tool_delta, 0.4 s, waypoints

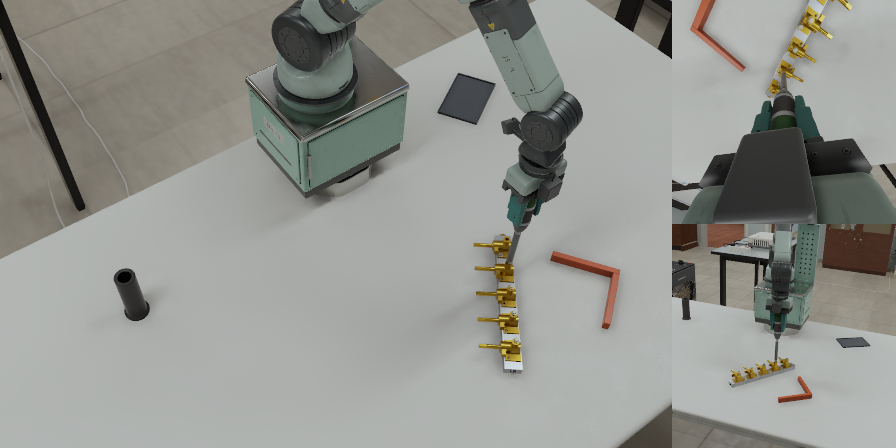R 327 1067 856, 0 100 0, -82 0 -57, 32. Camera 1276, 0 79 61, 100 0 0

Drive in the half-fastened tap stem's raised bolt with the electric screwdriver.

R500500506500500500490
